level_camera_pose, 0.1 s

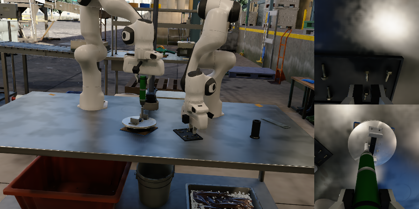R -56 290 1472, 0 100 1, -94 -1 33, 30. L 194 514 1415, 4 100 1, 38 0 -93, 10. Camera 1309, 1 27 96, 100 -4 0
R486573618500600501406499533030 L549629604504600501538500407010

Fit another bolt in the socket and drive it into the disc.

R486574618500600501406499533000 L549630604504600501540500408010
